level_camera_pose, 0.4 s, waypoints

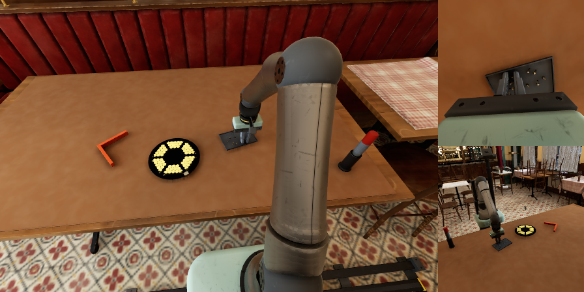R 112 635 564, 0 100 0, -99 0 -15, 11. Base. Camera 651, 0 77 64, 100 0 0
R528659391500600500401500485011 B500500500

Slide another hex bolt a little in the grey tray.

R528658391500600500401500485009
